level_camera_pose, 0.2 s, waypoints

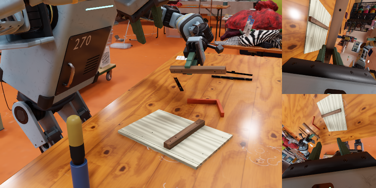R 20 101 667, 20 83 52, -68 50 -53, 51. L 173 289 975, -39 47 -80, -32 -88 -36, 23. Base. Camera 471, -1 37 93, 100 2 0
R505525417520583552432550447051 L543572494461547420468412464023 B500500500

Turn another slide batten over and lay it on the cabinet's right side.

R506524419522580556423550461051 L536567484458529414481404478000
